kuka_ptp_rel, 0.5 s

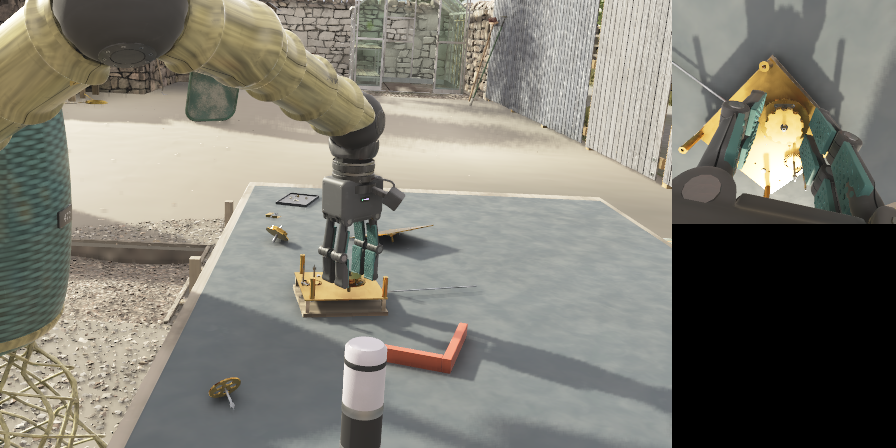R joints 124 37 57 113 -69 -69 -65, 674 -104 65, 2 2 -100, -76 -64 -3, 47. Torso joints 430. Camera 633 -1194 428, 1 97 -26, 100 0 5

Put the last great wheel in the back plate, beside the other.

PTP_REL {A1 0.98, A2 0.06, A3 0.32, A4 -0.20, A5 1.10, A6 -0.76, A7 -0.46}
GRIP(53.8)
